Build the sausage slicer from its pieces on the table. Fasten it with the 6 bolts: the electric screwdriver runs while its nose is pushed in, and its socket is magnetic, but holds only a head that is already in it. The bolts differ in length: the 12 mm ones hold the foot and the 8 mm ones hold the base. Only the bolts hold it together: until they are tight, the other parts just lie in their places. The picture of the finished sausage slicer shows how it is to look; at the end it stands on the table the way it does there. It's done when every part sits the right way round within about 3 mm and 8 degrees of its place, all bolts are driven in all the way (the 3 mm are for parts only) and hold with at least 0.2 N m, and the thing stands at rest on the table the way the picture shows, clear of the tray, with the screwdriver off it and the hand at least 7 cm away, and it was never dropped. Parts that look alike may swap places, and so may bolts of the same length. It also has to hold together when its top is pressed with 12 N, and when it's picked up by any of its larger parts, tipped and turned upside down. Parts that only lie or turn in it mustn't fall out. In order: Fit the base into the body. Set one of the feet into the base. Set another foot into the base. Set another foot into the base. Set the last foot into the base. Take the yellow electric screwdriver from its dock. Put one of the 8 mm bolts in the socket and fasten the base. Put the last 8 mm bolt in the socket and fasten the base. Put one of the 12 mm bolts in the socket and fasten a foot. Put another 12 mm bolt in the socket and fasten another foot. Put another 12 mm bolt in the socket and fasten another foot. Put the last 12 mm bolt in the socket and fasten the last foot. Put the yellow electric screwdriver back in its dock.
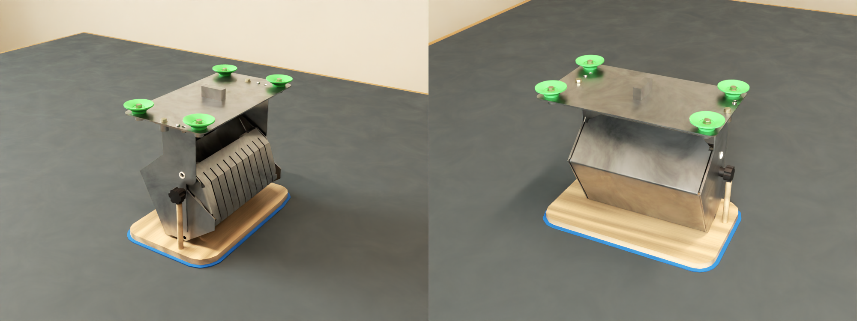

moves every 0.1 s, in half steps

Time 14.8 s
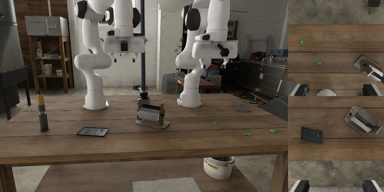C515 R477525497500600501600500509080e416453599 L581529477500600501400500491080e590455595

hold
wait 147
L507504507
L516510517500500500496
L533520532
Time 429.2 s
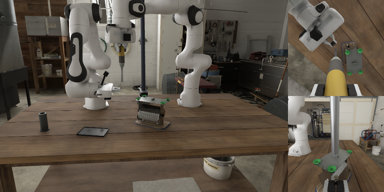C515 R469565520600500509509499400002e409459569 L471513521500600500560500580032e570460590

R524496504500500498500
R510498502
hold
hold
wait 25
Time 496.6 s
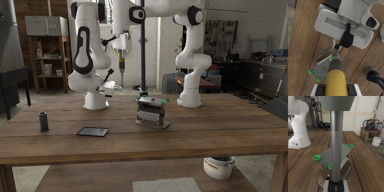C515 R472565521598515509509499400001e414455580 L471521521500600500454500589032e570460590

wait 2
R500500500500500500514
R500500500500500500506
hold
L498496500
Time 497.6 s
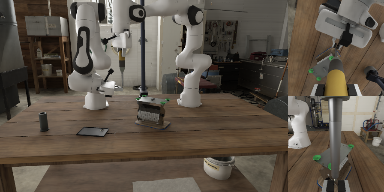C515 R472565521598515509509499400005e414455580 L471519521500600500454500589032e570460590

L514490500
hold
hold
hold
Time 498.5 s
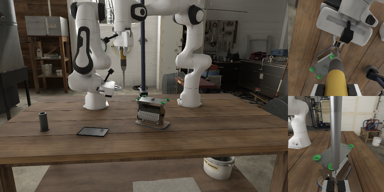C515 R472565521598515509509499400005e414455580 L473518521500600500454500589032e571459592

hold
hold
hold
hold
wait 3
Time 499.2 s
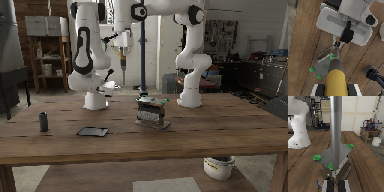C515 R472565521598515509509499400005e414455580 L473518521500600501454500589032e571459592

hold
hold
hold
hold
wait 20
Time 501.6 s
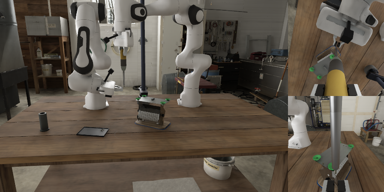C515 R472565521598515509509499400005e414455580 L473518521500600501454500589032e571459592

hold
hold
hold
hold
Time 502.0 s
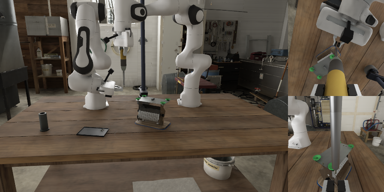C515 R472565521598515509509499400005e414455580 L473518521500600501454500589032e571459592

hold
hold
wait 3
R488504498 L512494502
R474508496 L526492504
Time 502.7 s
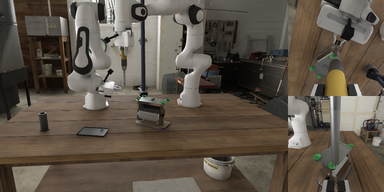C515 R470566521598515509509499400005e414455579 L475517521500600501454500589032e571459592

R457516491501500508500 L547508510
R446528483499498518505 L564532517
R446546471496494538500 L574550518
R453564462492492560500 L572556518
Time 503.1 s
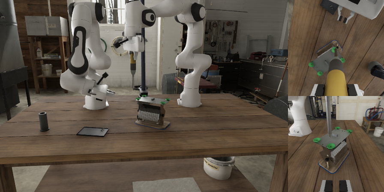C515 R459573516593535511512500401009e412456577 L488525525500600501454499589032e576455603

R463570453488492573500 L551552512
R467572452487492579505 L524540504
R466574450487490581500 L508524501
R462574449483490580503 L502508500
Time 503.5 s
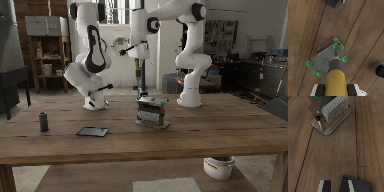C515 R452587508565575513518501402014e415457575 L493533526500600501454499589032e578454607

R464568450482492576500
R467558452481492568500
R473554455482492562500e528524450
R480556462483494554500
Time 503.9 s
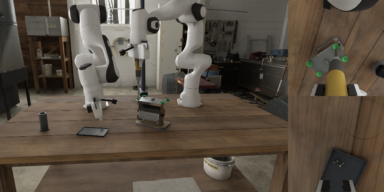C515 R443602497516599505525501403017e418461564 L493533526500600501454500589032e578454607

R488554472485494542500
R492546485490496525505
R499532494
R500516498
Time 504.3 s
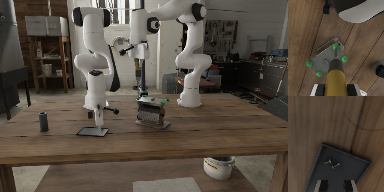C515 R442610493500600500527500404022e425467556 L493533526500600501454499589032e578454607

R500506500498500502497
R500500500
R502500502500500500500
hold
R500500500
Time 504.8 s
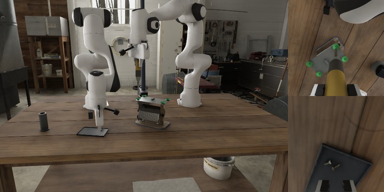C515 R442611494500600500527500404019e426467556 L493533526500600501454499589032e578454607

hold
hold
hold
hold
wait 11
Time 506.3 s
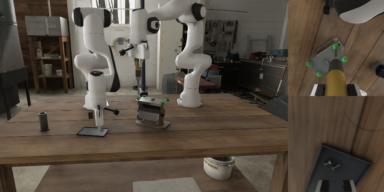C515 R442611494500600500527500404019e426467556 L493533526500600501454499589032e578454607

hold
L500502500
L498510498
L498516498
L500516498
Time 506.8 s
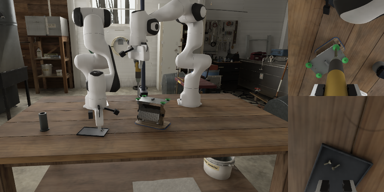C515 R442611494500600500527500404019e426467556 L493535525500600501454499589032e578454606

L500510500
L500508500
L500506500
L500506500
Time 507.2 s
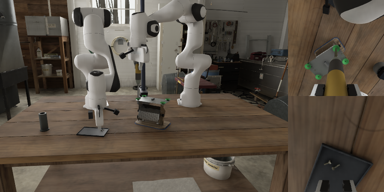C515 R442611494500600500527500404019e426467556 L493537525500600501454499589032e577455606

L500504500
hold
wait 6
L502500498
hold
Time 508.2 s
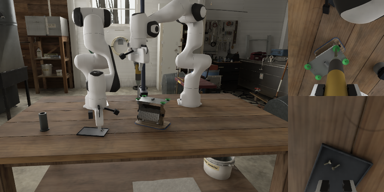C515 R442611494500600500527500404019e426467556 L493538525500600501454499589032e577455605

L502500498
L502500500
L502500502
L500500502
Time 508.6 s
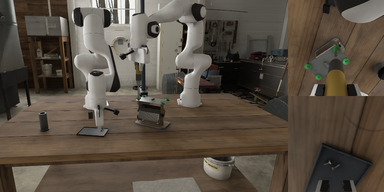C515 R442611494500600500527500404019e426467556 L494538525500600501454499589032e577455606

L500502502
L500502500
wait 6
L500504500
L499504504
L497504508
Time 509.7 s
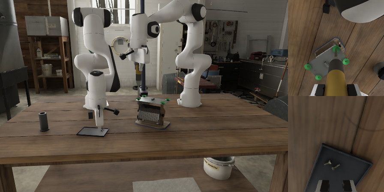C515 R442611494500600500527500404019e426467556 L494538525500600501454500589032e577455606

L494502509
hold
L499502496
L500502490
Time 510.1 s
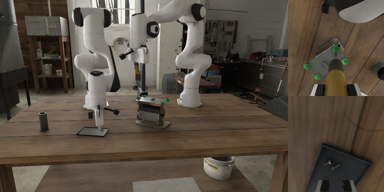C515 R442611494500600500527500404019e426467556 L493538526500600500454500589032e577455606

L502502488
L503502492
L502500498
L502502502
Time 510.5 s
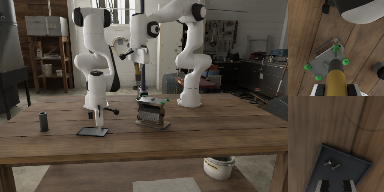C515 R442611494500600500527500404019e426467556 L493538525500600502454498589032e577455605

L499500504
hold
L500500502
hold
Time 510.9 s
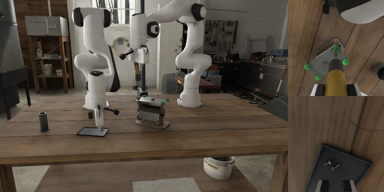C515 R442611494500600500527500404019e426467556 L493538525500600500454500589032e577455605

hold
hold
hold
hold
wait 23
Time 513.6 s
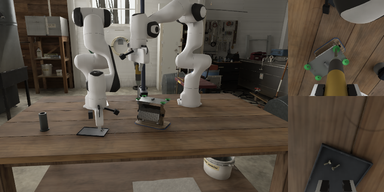C515 R442611494500600500527500404019e426467556 L493538525500600500454500589032e577455606

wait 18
L500502502
L499502504
L499502506
L499502506
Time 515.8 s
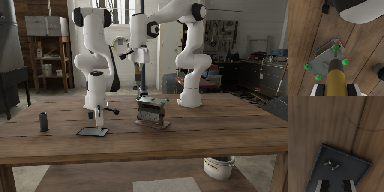C515 R442611494500600500527500404019e426467556 L493538526500600500454500589032e577455606

hold
hold
L500504498
L501502494
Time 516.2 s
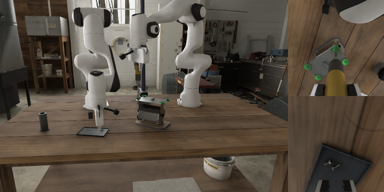C515 R442611494500600500527500404019e426467556 L493538526500600500454500589032e577455606

hold
L503500496
hold
hold
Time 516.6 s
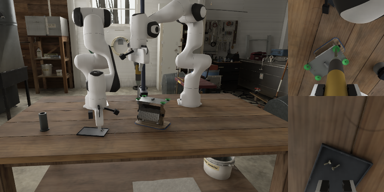C515 R442611494500600500527500404019e426467556 L493538525500600501454499589032e577455605

L500500498
hold
hold
hold
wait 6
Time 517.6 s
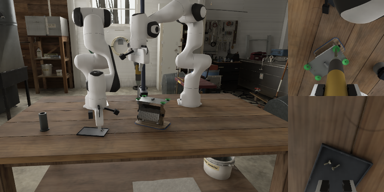C515 R442611494500600500527500404019e426467556 L493538525500600501454499589032e577455605

hold
hold
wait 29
L500502500
L500504502
